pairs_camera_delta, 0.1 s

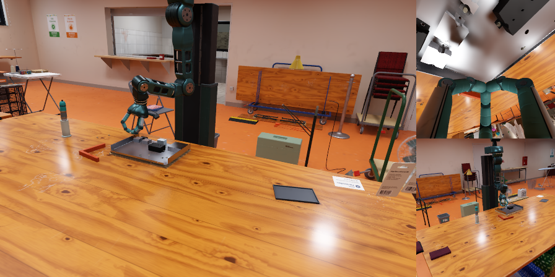R -368 -21 1236, -30 95 -6, -11 -10 -99, 0, tips 0 -8 136, 8 5 136, -7 4 135. Base. Camera 494, 5 -94 -34

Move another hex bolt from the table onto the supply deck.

position x=+18 y=+3 z=-11 rotation rx=+6.5 ry=-15.9 rz=-5.2 grip=-1 thumb thumb_x=+0 thumb_y=+1 thumb_z=-1 index index_x=-5 index_y=-3 index_z=-3 middle middle_x=+3 middle_y=-2 middle_z=-2 | base forward=+0 left=+0 turn_left=+0.0
